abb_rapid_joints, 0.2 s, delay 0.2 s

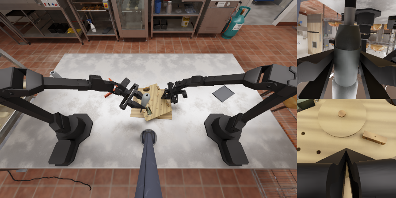R joints 51 8 123 50 30 -82, 261 -99 809, -3 58 -82, 100 4 0, 0. L joints 60 3 124 102 56 54, 135 17 961, -42 -89 -21, 91 -42 -2, 29. Head 0 60. Camera -93 0 1412, 50 0 -87, 0 -100 0
T_ROB_R: MoveAbsJ [50.9,8.5,123.4,50.0,30.0,-82.0], vmax, fine, tool0;
T_ROB_R: g_MoveTo 0.0;
T_ROB_L: MoveAbsJ [59.6,3.4,123.8,102.0,55.6,53.5], vmax, fine, tool0;
T_ROB_L: g_MoveTo 29.4;
Set_head [0.0,59.9];

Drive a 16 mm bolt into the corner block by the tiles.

T_ROB_L: g_MoveTo 19.4;
